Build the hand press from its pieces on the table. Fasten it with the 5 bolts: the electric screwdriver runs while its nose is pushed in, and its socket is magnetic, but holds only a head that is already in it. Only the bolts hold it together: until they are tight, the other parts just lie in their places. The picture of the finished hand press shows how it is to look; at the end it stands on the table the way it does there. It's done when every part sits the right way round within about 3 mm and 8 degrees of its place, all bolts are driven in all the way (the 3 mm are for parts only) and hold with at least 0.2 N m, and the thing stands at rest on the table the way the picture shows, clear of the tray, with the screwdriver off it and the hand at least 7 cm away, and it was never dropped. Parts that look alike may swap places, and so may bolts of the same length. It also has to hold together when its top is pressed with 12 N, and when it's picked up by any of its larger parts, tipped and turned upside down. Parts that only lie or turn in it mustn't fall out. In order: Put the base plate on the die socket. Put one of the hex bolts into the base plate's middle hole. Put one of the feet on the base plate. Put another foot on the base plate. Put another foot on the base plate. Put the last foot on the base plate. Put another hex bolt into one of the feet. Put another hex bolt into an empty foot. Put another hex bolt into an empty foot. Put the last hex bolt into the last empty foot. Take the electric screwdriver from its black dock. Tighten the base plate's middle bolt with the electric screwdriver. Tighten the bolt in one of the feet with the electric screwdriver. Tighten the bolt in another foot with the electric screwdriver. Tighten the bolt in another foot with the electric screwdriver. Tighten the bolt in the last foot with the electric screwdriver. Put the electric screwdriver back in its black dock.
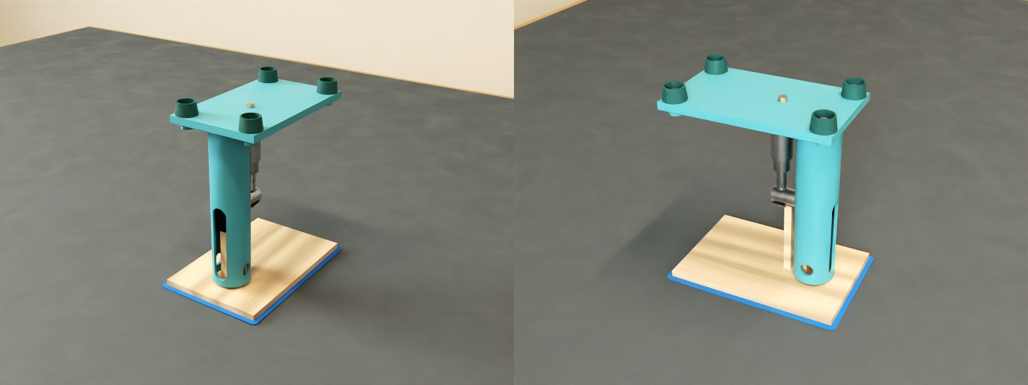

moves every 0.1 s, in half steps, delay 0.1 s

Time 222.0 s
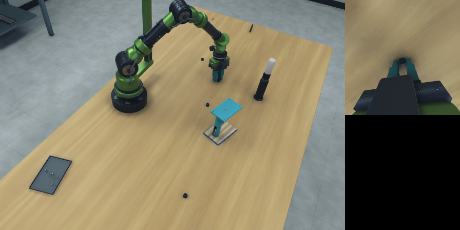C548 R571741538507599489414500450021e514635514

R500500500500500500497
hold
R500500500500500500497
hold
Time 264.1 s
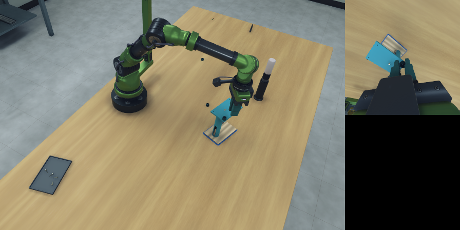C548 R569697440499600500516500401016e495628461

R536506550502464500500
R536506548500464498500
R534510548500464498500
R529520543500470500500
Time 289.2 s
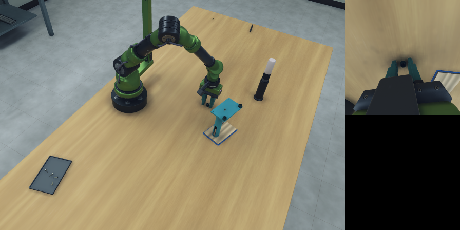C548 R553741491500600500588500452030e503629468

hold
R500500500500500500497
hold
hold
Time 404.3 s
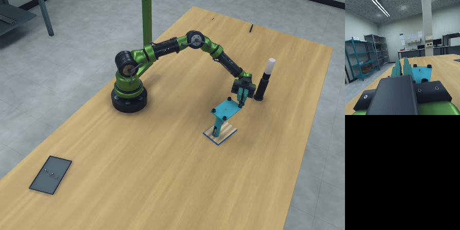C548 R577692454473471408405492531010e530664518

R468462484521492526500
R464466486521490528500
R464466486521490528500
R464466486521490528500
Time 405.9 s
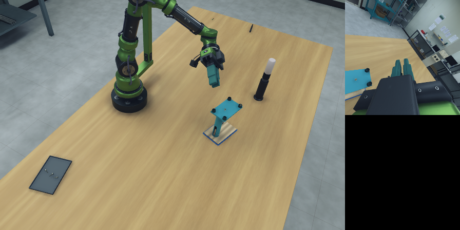C548 R542664439504532405443423471010e470610496

R436492469532494518500
R434494468532496516500
R429498466534496514500
R427504463534498512500
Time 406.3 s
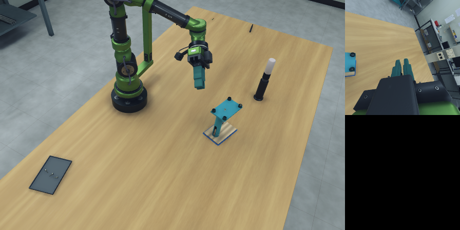C548 R527663432502555416454426450010e451610491

R425508463535498510500
R421510461537500508500
R419514459537502506500
R418520458537504504500e456514487
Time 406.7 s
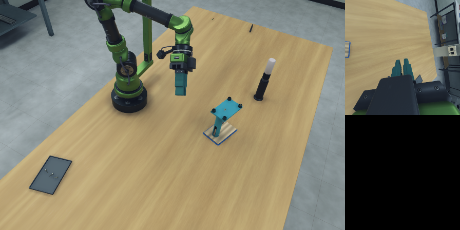C548 R510665423498576435459440432010e438613489

R416526456534504502500
R414530456534500502500
R414532456533498504500
R417536460531494504500e484508484
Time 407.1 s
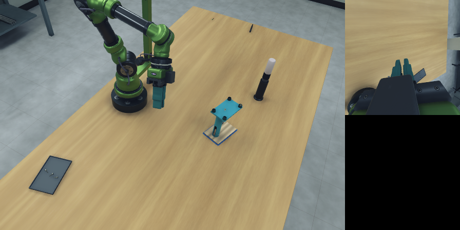C548 R493671415497589454459457420010e433615487

R417538464529490505500
R414540468525488505500
R412542472523484505500e471516477
R415542476521480504500
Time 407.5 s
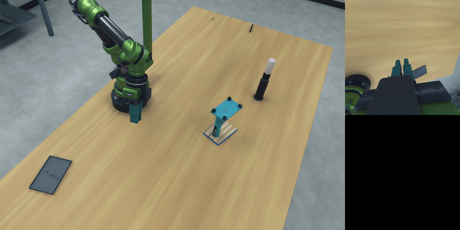C548 R472681406496597475468475408010e427618482

R416544476519478504500
R416548476515474504500
R417552478513470505500
R415552480510470503500
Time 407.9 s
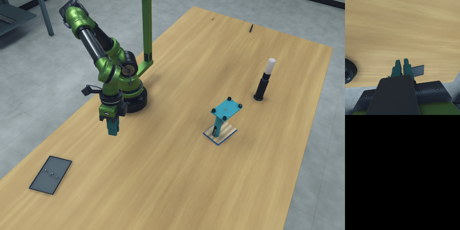C548 R454691401497599487487487402010e419623476

R415554482508468503500
R417554484506464503500
R420554486506464501500
R420554490504464502500
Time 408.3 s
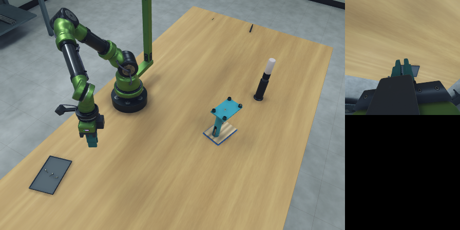C548 R436703398498600493513494401010e410631473

R422554491504464502500
R425554493504462502500
R425552493502462500500
R423554493502464500500
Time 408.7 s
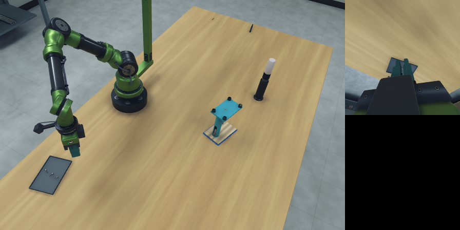C548 R421713396499600496537497407010e405637472

R423556493504464502500
R426554491504464502500
R435554492502468502500
R451556494502474500500
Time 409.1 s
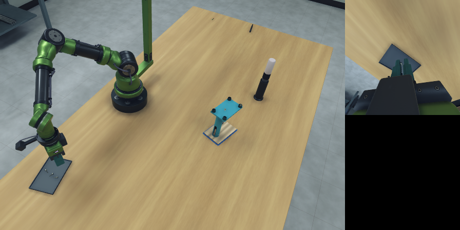C548 R403727394500600500562500421010e397648469

R467550496500482500500
R483538496
R494522499500498502500
R500510500
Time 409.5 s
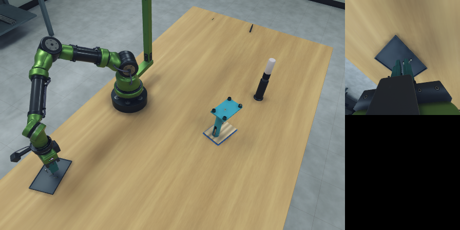C548 R398735394500600500568500427010e395654467

hold
hold
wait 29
R500502500
R500508500
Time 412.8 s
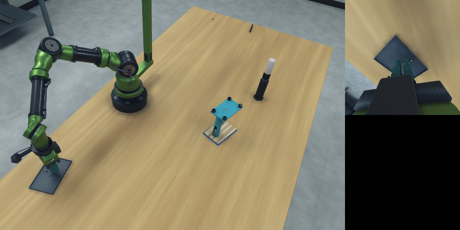C548 R399735394499600500568501427010e395654467

R502514500
R502520498
R502520500
R500516500
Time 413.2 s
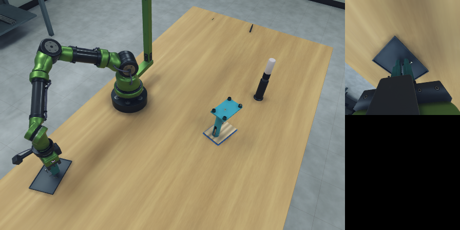C548 R399739393499600500568501427010e395656466

R500510500e494512501
hold
hold
hold
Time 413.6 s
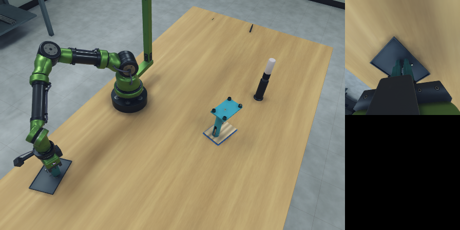C548 R399741393499600500568501427010e394657466

R500500500500500500490
hold
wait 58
R500498500
R500488500
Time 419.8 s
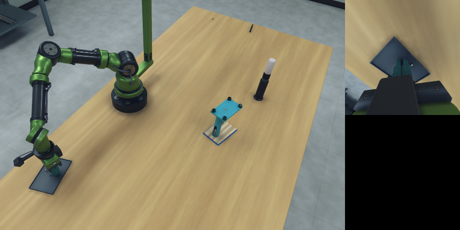C548 R399741393499600500568501427006e394657466

R506474497498504500500
R515458492492510501500
R527446487488518501500
R540442481482524500500
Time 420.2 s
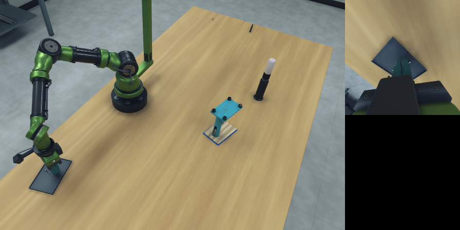C548 R400735393499600498566499425006e395654468

R547444476480528500500
R550448478478530503500
R550450478478532503500
R550450480478532503500
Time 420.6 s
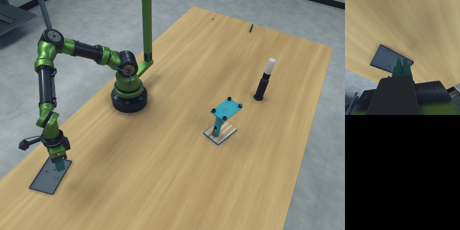C548 R411722388495598481547486413006e399644472

R550450480478530501500
R550452480478530501500
R552454482478530499500e524472501
R559456485478530499500
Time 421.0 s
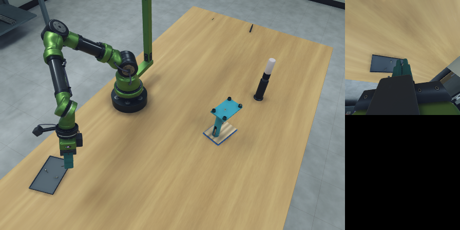C548 R422711383488594467526471408006e404637473

R563458488475530497500
R568460494475530493500
R573464501475528491500e531472502
R577468507477528491500
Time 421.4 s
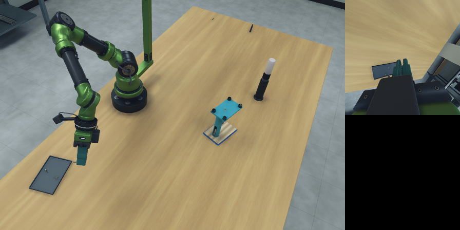C548 R437702381482587453505453412006e411630474

R582470510476526489500
R589474515474524485500
R591478519474524483500e538476497
R594480525474522483500
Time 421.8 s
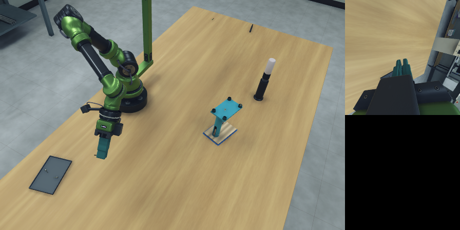C548 R455696384480578441484438423006e420624473

R596484529474520481500
R595490533473518479500e549480488
R589494534476516481500e560476495
R568496526480512484500e565472506
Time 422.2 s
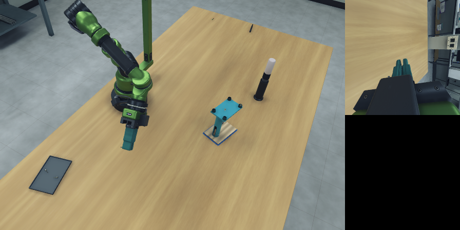C548 R476693391481567429465427441006e432618472

R549496518486508488500e563474519
R542498515489506489500e575470535
R542498515489506489500e613464569
R547496519489506489500e645470597
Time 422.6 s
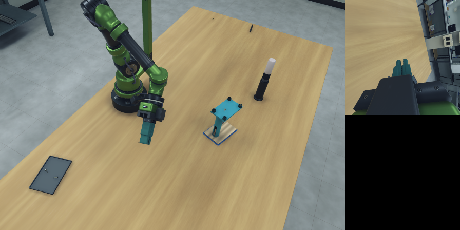C548 R486692394482561423456425450006e444613476

R553496522486506488500
R555498524486506488500e594504559
R564498531484506486500e554508530
R577496541481510480500e545508521
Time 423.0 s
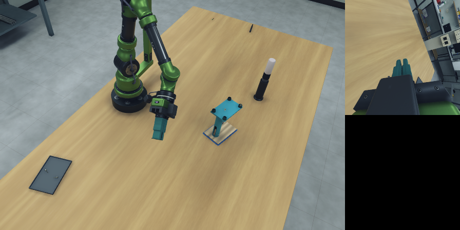C548 R499691400484554417446425461006e473611496

R589494550479510476500e549510520
R593492551479508474500e547512519
R591494551479508474500e546514517
R587498552481508474500e548516516
